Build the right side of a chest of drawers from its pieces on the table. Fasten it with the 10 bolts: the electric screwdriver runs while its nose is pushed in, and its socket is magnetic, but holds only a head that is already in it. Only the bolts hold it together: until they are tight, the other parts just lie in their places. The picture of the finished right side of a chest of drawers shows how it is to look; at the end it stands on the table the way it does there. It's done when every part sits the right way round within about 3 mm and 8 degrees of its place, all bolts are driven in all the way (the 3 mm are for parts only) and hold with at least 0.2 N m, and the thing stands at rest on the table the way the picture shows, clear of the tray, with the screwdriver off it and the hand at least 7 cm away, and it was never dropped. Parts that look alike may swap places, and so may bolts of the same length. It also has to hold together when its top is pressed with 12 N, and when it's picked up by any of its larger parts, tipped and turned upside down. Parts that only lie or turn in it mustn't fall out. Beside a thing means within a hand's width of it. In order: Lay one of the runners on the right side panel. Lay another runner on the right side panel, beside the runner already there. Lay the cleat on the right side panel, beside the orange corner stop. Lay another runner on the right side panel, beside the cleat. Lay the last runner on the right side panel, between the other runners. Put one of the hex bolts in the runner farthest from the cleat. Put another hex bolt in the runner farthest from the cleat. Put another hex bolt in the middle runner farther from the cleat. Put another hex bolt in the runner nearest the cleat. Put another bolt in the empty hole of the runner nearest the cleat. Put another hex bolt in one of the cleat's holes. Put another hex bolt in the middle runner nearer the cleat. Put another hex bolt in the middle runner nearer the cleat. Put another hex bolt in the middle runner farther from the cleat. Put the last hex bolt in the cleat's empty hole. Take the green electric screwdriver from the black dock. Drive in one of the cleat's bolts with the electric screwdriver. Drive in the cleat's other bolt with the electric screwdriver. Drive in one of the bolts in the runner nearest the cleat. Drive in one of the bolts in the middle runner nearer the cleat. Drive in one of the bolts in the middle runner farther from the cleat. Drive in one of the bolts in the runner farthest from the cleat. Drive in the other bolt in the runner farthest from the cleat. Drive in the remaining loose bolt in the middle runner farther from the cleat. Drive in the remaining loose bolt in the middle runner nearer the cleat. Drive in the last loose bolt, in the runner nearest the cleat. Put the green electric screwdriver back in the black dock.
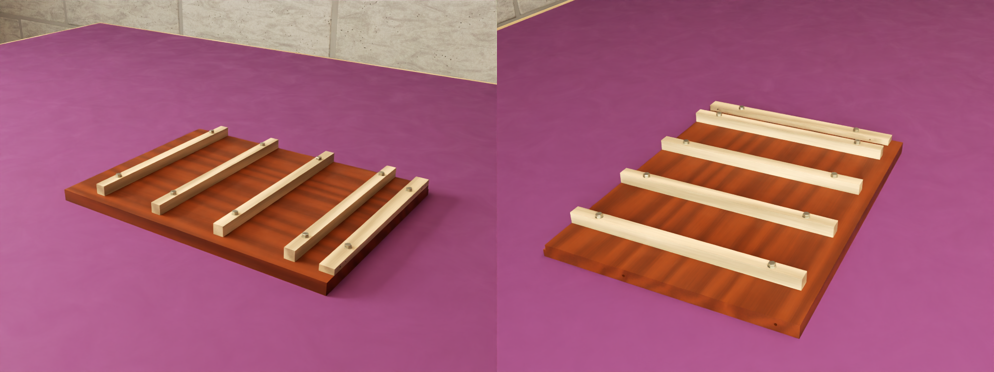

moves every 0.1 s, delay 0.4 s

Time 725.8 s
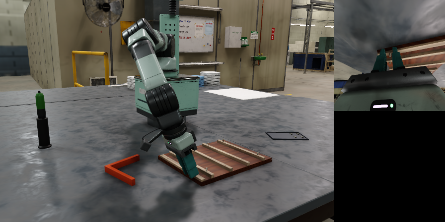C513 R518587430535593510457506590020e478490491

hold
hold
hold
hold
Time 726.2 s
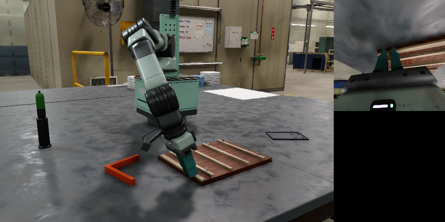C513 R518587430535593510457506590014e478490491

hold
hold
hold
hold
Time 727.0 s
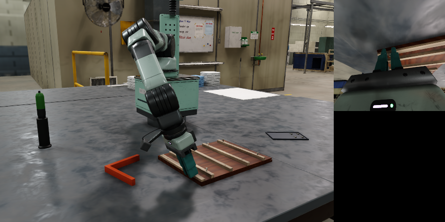C513 R518587430535593510457506590014e478490491

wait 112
R500499500
R501493500500501500500
R504487503499503501500
R513484513499507503500e506463504
R522483522498511506500
R528485526498514508500
R531487528499516508503
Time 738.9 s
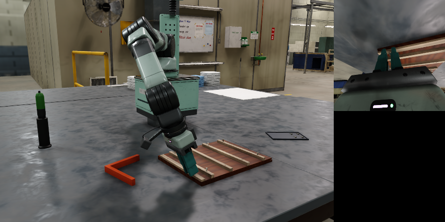C513 R519584430535593509459507591014e477486492

R531491529499516508500
R532492530499516509500
R531493530500516509497
R529494529501516508500
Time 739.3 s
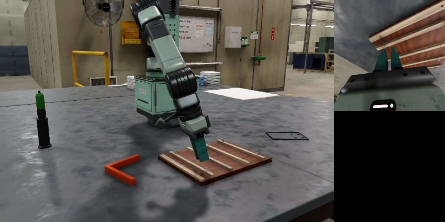C513 R530577441526596501477506597014e488466495

R531495531501516508500
R533496533501516509500
R532496533502516509500
R532497532503516509500
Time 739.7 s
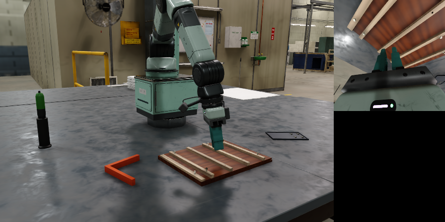C513 R543574454513599495501505600013e509454502

R531498529503516508500
R532499529503515508500
R533499529504516508500
R534499529504516508500
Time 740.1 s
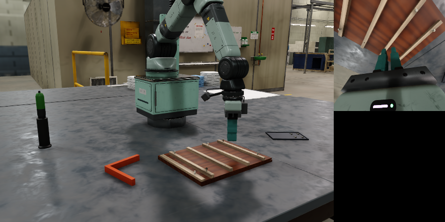C513 R557573468499600496524504597013e532449513

R533499529505516508500
R533499531506516507500
R533499531506516506500
R534500532506516506500
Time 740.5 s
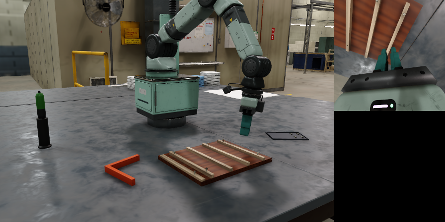C513 R571572480487599503546504589013e548452522

R534501531506516506500
R535502532507516506500
R534502530507516505500
R533502529507515505500
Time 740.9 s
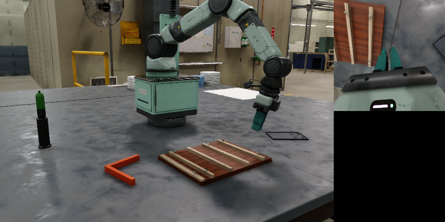C513 R586572494479597515566502575013e558459528

R534504530508516504500
R532505528508516503500
R533506529508516503500
R534506530509516503500
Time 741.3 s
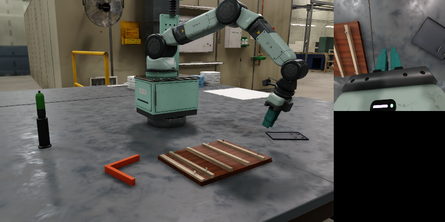C513 R601572507476592531582502557013e566469531

R534507529509516502500
R533508528508516502500
R534511528509516501500
R532513526509515500500
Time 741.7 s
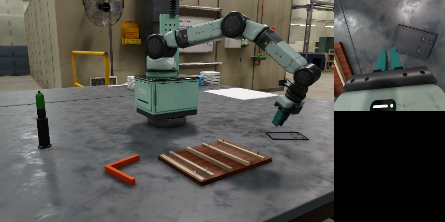C513 R616575520481586547593501536013e570481532

R528518522507513500500
R523520517505511500500
R514518510504507500500
R507513504502503499500
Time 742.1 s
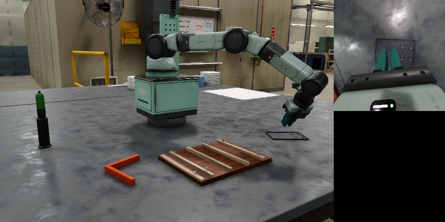C513 R630579532491579561599501514013e572496534

R503507501
hold
hold
hold
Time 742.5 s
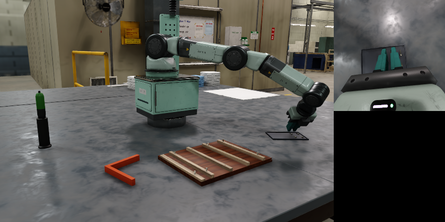C513 R637586537498575566600500503013e572510535

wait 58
R500501500
R500501501
R500502501
R500503501
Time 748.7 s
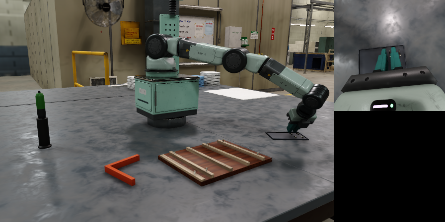C513 R637587537498575566600500503013e572511535

R499504501
R500503500
R500503500
R500503500
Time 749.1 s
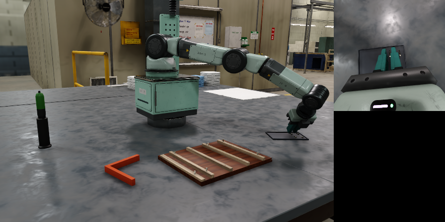C513 R637588537498575566600500503013e572511536

R500502500500500500487
hold
hold
hold
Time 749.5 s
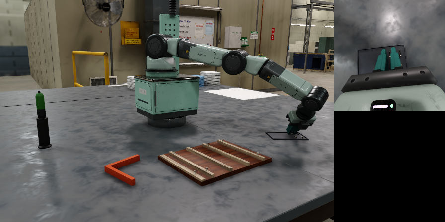C513 R637589537498575566600500503013e572513536

hold
hold
hold
hold
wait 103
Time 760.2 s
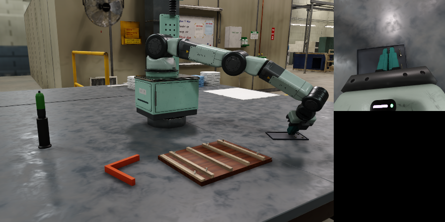C513 R637589537498575566600500503006e572514536

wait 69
R500498500
R500492500
R498485496498501500500
R491478489495503500500
R484475483493505500500
R476477476490507501500
R470481471487509502500e485438493
R467484467485510502500
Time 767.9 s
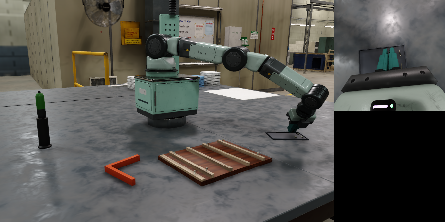C513 R636585536499577564600500501006e573500534

R467488467485510502500
R467491468486510503500
R467491468486510504500
R468493469486510504500
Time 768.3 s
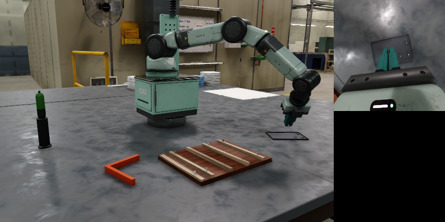C513 R625575525505586550599500489006e567472531

R468495469486510504500
R467496468486510505500
R468497468486510506500
R469498468486510506500
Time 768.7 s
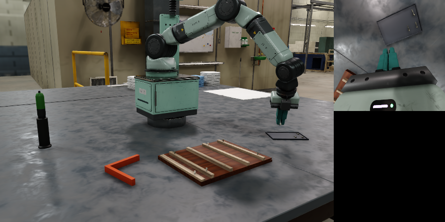C513 R611571511508595530597500474006e561458533

R469498468486510507500
R467498468486510508500
R468499469487510507500
R468501468488510508500
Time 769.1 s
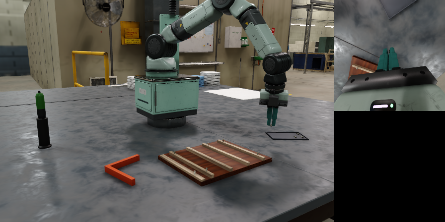C513 R597570497504600509592500460006e560451537

R468503469488510509500
R470503468488510509500
R469503467488510510500
R470504467488510510500
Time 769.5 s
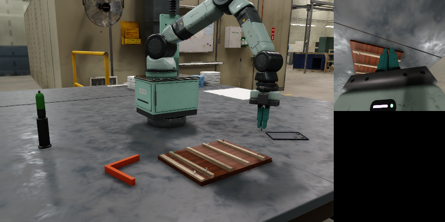C513 R582569483493599489584500446006e563452540

R469506467488510510500
R469508467490510511500
R470510467490510511500
R470513468490510511500
